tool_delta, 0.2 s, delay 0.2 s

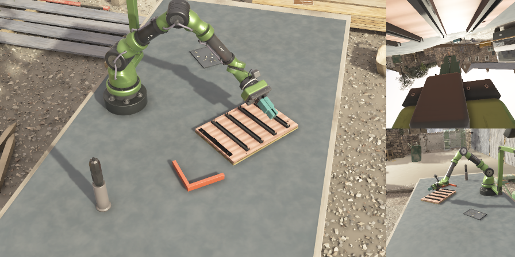R 261 1110 1332, 56 43 -71, 78 1 62, 5. Camera 1203, -1 66 75, 100 2 0

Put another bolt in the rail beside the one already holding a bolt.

R518495536502494502499
